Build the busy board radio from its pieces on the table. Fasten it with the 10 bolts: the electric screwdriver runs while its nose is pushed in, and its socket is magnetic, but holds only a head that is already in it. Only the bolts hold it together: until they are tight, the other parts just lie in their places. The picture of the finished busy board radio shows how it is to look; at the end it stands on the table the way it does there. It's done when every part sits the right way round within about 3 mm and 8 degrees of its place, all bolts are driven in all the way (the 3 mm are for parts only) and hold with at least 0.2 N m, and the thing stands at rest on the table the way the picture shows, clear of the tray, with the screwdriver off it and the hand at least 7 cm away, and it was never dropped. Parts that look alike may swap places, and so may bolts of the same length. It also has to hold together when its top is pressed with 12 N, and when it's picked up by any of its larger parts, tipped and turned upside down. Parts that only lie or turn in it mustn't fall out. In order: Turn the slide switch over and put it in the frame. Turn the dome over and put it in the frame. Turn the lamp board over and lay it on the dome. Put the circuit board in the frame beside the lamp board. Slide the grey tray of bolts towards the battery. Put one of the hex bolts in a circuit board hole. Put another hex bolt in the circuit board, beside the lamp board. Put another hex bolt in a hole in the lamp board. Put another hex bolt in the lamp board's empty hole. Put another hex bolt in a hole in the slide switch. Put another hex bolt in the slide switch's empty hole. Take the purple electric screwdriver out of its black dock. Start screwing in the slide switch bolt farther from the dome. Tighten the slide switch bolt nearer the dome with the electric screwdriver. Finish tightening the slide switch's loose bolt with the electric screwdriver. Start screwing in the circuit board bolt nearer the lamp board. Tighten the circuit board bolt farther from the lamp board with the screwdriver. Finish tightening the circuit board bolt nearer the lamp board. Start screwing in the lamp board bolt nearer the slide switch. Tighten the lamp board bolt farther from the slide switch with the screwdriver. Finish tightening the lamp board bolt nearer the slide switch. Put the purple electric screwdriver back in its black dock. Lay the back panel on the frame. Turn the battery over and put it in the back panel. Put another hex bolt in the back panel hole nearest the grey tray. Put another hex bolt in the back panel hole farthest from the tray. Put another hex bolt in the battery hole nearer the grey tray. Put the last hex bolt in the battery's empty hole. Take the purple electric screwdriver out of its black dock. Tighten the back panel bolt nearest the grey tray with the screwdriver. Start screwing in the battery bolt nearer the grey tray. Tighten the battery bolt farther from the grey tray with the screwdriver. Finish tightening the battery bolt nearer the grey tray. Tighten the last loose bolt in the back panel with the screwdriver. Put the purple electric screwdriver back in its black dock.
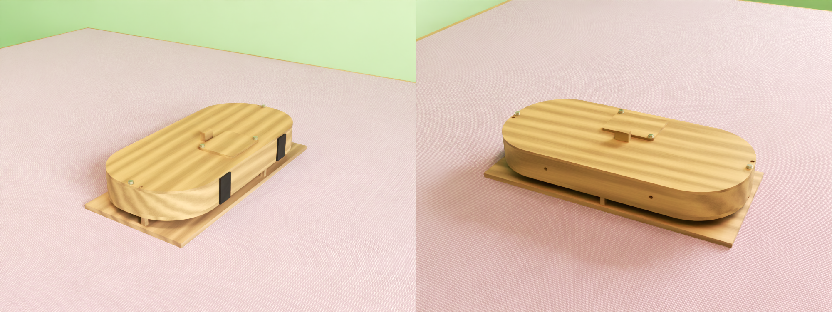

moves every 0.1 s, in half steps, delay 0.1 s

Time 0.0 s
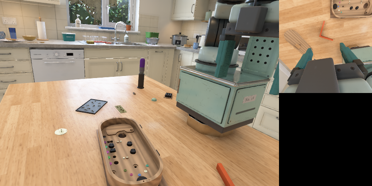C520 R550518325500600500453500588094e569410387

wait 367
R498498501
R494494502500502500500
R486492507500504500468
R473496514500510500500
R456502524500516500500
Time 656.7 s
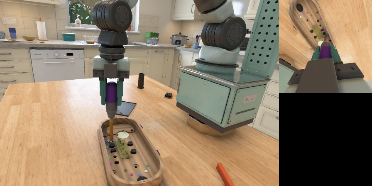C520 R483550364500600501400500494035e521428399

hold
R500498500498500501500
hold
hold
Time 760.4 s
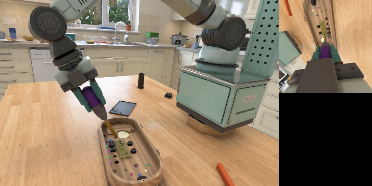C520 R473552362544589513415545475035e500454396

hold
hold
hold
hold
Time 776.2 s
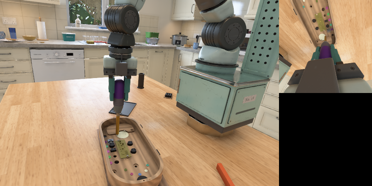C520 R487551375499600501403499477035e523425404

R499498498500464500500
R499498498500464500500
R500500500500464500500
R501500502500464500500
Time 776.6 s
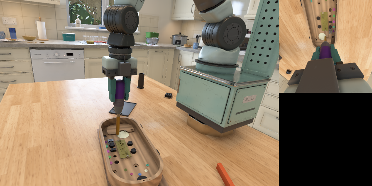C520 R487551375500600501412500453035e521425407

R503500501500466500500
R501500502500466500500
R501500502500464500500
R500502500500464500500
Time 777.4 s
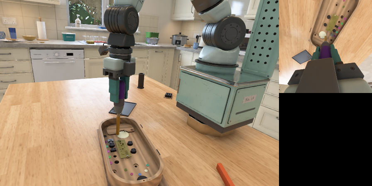C520 R487551375499600500446500416035e519427412

R500500500500460500500
R500502500500474500500
R500500500
hold
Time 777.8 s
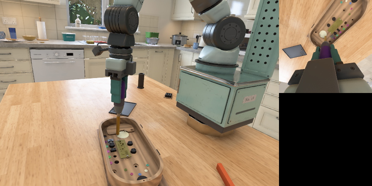C520 R487551375499600500470500405035e518428414

hold
hold
hold
hold
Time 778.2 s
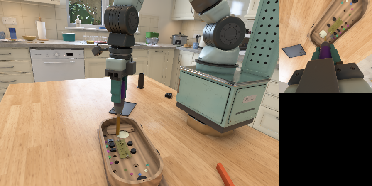C520 R487551375499600500470500405035e518428415

hold
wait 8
R500502500
R500506500
R499508498
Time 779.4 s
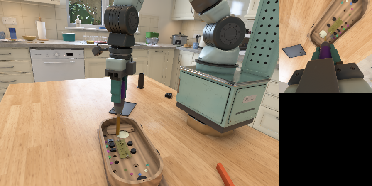C520 R487551375499600500470500405035e518428415

R500510500
hold
R500508500498500501500
R500506500
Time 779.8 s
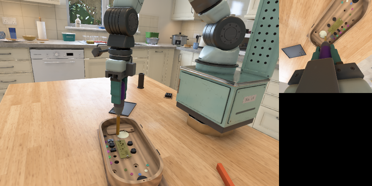C520 R487552375499600500470500405035e517428414

hold
hold
hold
hold
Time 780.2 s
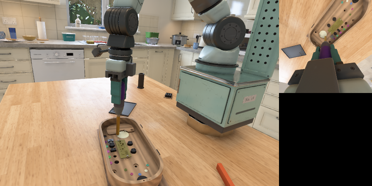C520 R487552375499600500470500405035e517428414

hold
hold
R499502498
R500500500
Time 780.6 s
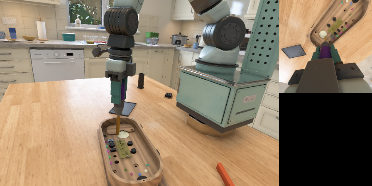C520 R487552375499600500470500405035e517428414

R500498500
hold
hold
hold
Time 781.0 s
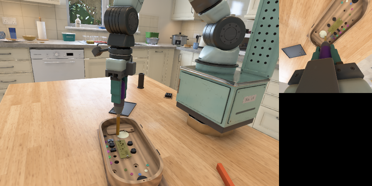C520 R487552375499600500470500405035e517428415

hold
hold
hold
hold
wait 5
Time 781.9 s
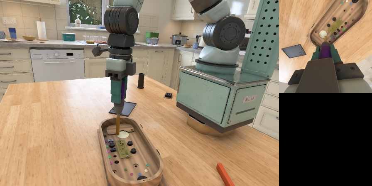C520 R487552375499600500470500405035e517428415

hold
hold
hold
hold
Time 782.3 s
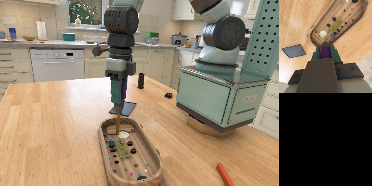C520 R487552375499600500470500405035e517428415

hold
hold
hold
hold
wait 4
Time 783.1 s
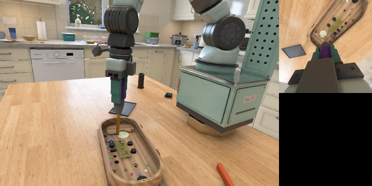C520 R487552375499600500470500405035e517428415

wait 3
R500502500500500500500
R499502498502500499500
R498502494504500499500
R498502488508500497500
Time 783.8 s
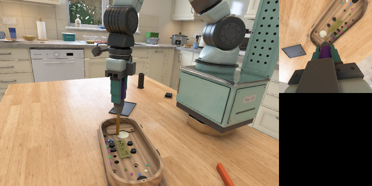C520 R487552375500600501470500405035e517428414

R496502482513500495500
R494504477519500493500
R492504471523500492500
R491506469524500491500
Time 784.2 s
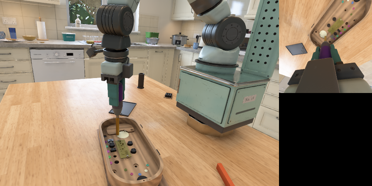C520 R486552371503599512470513406035e515431408

R491506469524500491500
R490506467524500491500
R491506469524500491500
R492504473521500493500
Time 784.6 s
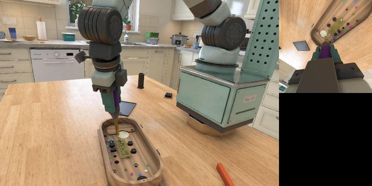C520 R484553365510594531472533410035e511439397

R492504477517500494500
R495504485511500496500
R497504491508500497500
R499500496504500501500
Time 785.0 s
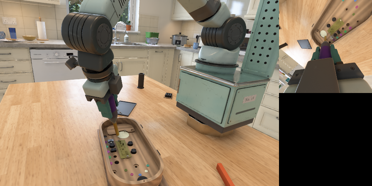C520 R483554361513590542473544414035e508447388

R501496496
R499490496
R498486494
R499490496
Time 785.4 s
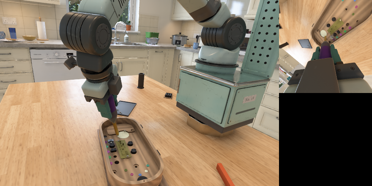C520 R482553360513589543473545415035e508447387

hold
hold
hold
hold
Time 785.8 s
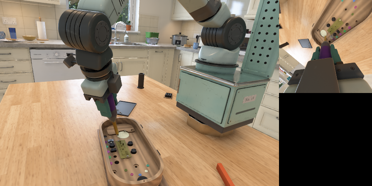C520 R482553360513590543473545415035e509447387

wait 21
R501494502
R501490504498504501500
R506488511494510500500
R511486519491518503500
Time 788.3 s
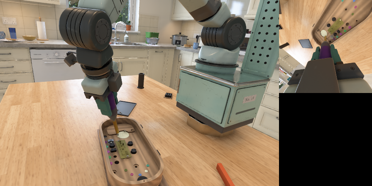C520 R483552361513590541471544415035e509446387

R520486531484528508500
R524484538479538512500
R528484548476546515500
R529484551473554520500
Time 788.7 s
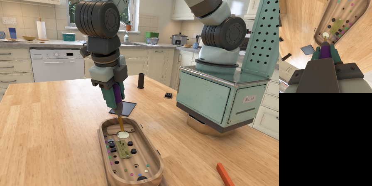C520 R487549369515596524446528420035e514434400

R526486550474556522500
R522488543478552521500
R517492534483544517500
R511494526488534515500
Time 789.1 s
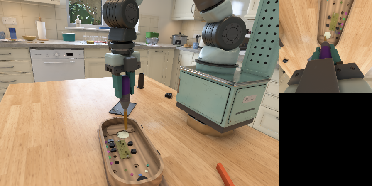C520 R492547377506600505420508440035e522425408

R505498515493520509500
R502500506498508505500
hold
R500500500500502500500
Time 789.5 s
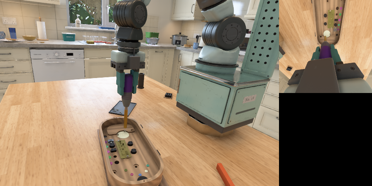C520 R493547380500600500413500451035e527421410

hold
hold
hold
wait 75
R502498499501500502500
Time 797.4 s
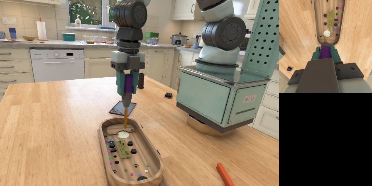C520 R493547380500600500412500452035e527421411

R504500501499500504500
R507502502500498506500
R510504503501500508500
R507504502503500508500
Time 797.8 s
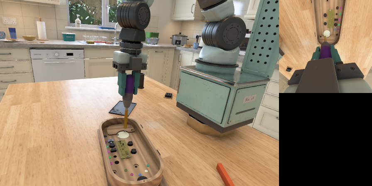C520 R494548380497600500413497451035e528420409

R509504501503500508500
R509502501501500508500
R510502503501500508500
R507504502500500506500
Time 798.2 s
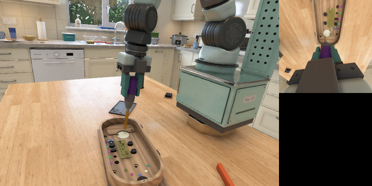C520 R496549380491600501413492451035e531419405

R507506502499500504500
R504504501
R503502501501500502500
hold
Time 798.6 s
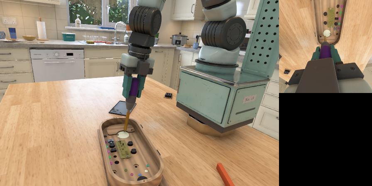C520 R497550381488599501413490451035e532419403

R500498500
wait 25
R500500500
R500502500
R500504500
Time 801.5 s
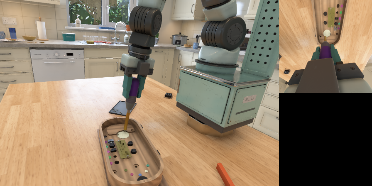C520 R497550381488599501413490451035e532419402

R500504500
R500504500
R500504500
R500502500
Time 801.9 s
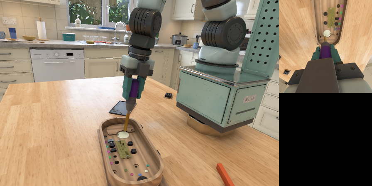C520 R497551381488599501413490451035e532419401

hold
R501500502
R501500502
hold
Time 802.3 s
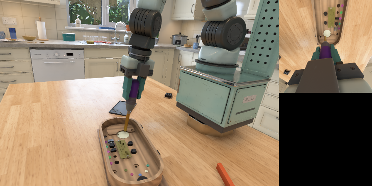C520 R497551381487599501413490451035e532419401

R502498499502492499500
R500498500504478499500
R498500501504466499500
R496500501503464497500
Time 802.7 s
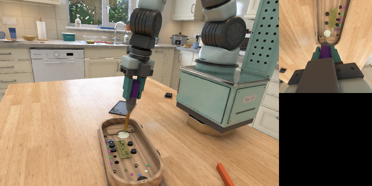C520 R497551381488599501419491443035e532419401

R494500500504464494500
R490500501504464492500
R490500501501464491500
R488500502501466491500
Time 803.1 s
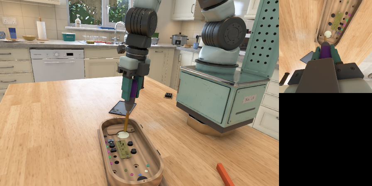C520 R495551381492600501436495423035e528420407

R490500501501464491500
R490500501501464491500
R490500501499466492500
R492500501500466494500
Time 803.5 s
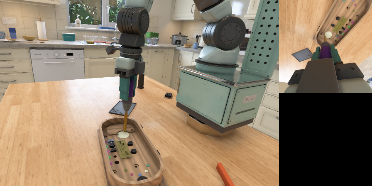C520 R493551381498600500457499410035e523423414

R496500501501464496500
R498500501499462498500
R500502500500460500500
R500502500500460500500
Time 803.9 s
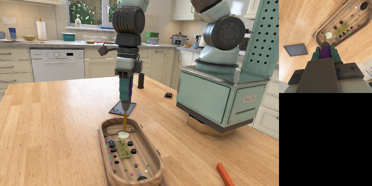C520 R492551381500600500482500402035e520425419

R500500500500468500500
R500500500500484500500
hold
hold
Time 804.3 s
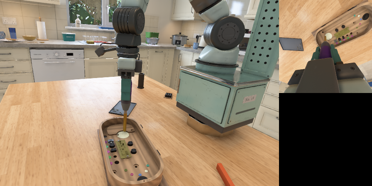C520 R492551381500600500501500400035e519426421

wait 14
R500502500
R500504500
R500506500
R500506500
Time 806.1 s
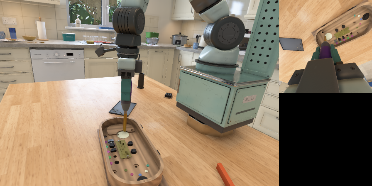C520 R492551381500600500500500400035e519426420

R500506500
hold
R501506502
hold
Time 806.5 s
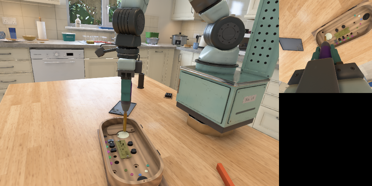C520 R492552381500600500500500400035e519427420

R501508502
hold
R500506500
R500506500
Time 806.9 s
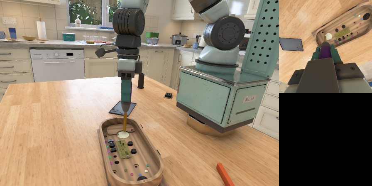C520 R492552381500600500500500400035e518427420

hold
hold
R501508502
hold
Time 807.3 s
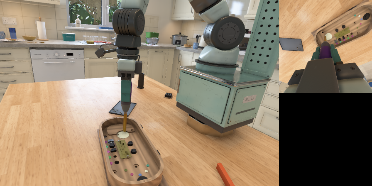C520 R492552381500600500501500400035e518427420

hold
hold
hold
R500508500
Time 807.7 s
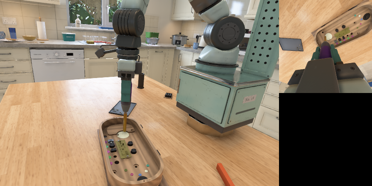C520 R492552381500600500501500400035e518427420

hold
hold
hold
R501508502
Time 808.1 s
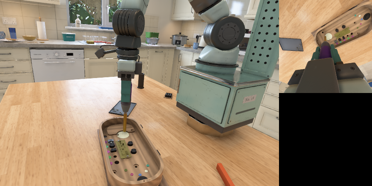C520 R492553381500600500501500400035e518427420

hold
hold
hold
hold
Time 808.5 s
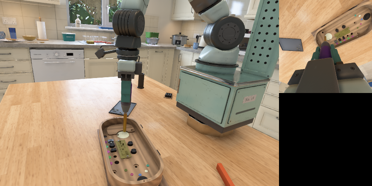C520 R492553381500600500501500400035e518427420

hold
R500508500
hold
hold
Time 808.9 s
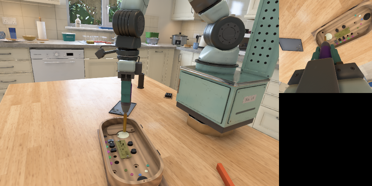C520 R492553381500600500501500400035e518427420

hold
R501508502
hold
hold
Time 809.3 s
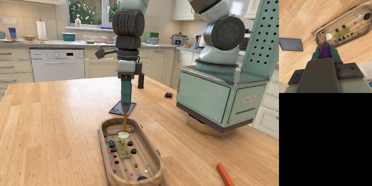C520 R492553381500600500501500400035e518427420

hold
hold
hold
hold
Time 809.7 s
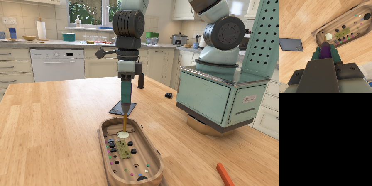C520 R492553381500600500501500400035e518427420

R500508500
hold
hold
hold
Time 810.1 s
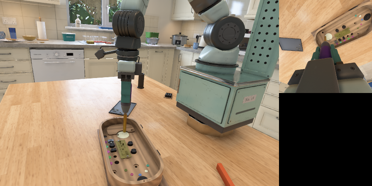C520 R492553381500600500501500400035e518427420

hold
hold
hold
hold
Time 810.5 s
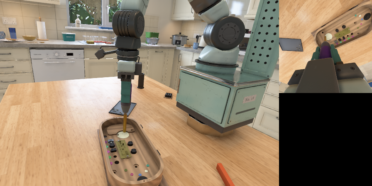C520 R492553381500600500501500400035e518427420

hold
hold
hold
hold
